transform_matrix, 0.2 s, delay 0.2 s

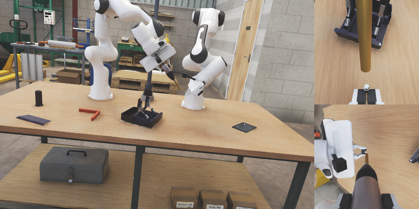R 450 98 338, 1 66 -75, -1 -75 -66, 37. L 450 241 195, -2 -64 -77, -100 2 0, 2. Camera 1781 46 527, -95 2 -30, -1 99 10
right matrix: 1.000 -0.013 0.014 0.450 -0.019 -0.752 0.659 0.098 0.002 -0.659 -0.752 0.338; gripper: 0.037
left matrix: -0.015 -1.000 -0.016 0.450 -0.767 0.022 -0.641 0.241 0.642 0.003 -0.767 0.195; gripper: 0.002

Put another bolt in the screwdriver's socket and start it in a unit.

right matrix: 1.000 -0.012 0.014 0.451 -0.018 -0.751 0.660 0.108 0.002 -0.661 -0.751 0.332; gripper: 0.027
left matrix: -0.015 -1.000 -0.016 0.450 -0.767 0.022 -0.641 0.241 0.641 0.003 -0.767 0.195; gripper: 0.000
